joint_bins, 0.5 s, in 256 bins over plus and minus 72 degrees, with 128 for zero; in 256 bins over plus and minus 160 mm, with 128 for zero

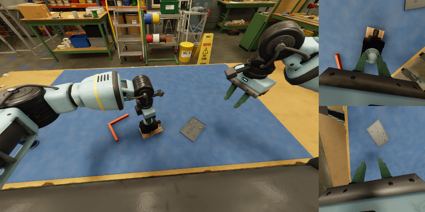R joints 113 62 -75 116 -84 103 -56, 434 -308 1041, 0 0 -100, 94 35 0, 36. L joints 105 18 -93 94 -98 85 9, 475 33 885, 1 0 -100, -93 -37 -1, 31. Torso joints 437. Base. Head -4 50. Camera 174 -5 1344, 64 -5 -77, -7 -100 0

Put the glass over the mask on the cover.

128 128 128 128 128 128 128 84 127 128 128 128 127 127 128 0 128 128 128 128 128 128
